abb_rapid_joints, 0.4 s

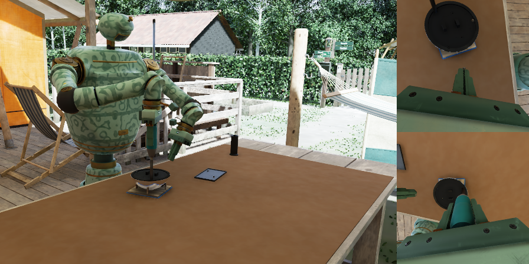R joints 77 33 -63 90 120 -132 67, 532 -192 213, 0 0 -100, 51 -86 0, 37. L joints 59 18 -64 86 102 -93 -21, 467 -13 102, -12 -47 -87, -97 25 0, 2. Torso joints 323. Base. Camera 1463 -1126 522, -60 78 -20, 79 61 3
T_ROB_R: MoveAbsJ [77.1,33.0,-63.4,89.5,120.4,-131.6,67.4], vmax, fine, tool0;
T_ROB_R: g_MoveTo 37.5;
T_ROB_L: MoveAbsJ [59.3,17.9,-63.8,85.7,102.2,-93.4,-20.7], vmax, fine, tool0;
T_ROB_L: g_MoveTo 1.6;
Set_torso [323.4];
Set_base [0.0,0.0,0.0];

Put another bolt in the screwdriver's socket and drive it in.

T_ROB_R: MoveAbsJ [76.4,33.1,-62.9,89.5,119.5,-131.0,66.7], vmax, fine, tool0;
T_ROB_R: g_MoveTo 27.5;
T_ROB_L: MoveAbsJ [59.3,17.8,-63.8,85.6,102.2,-93.4,-20.8], vmax, fine, tool0;
T_ROB_L: g_MoveTo 0.3;
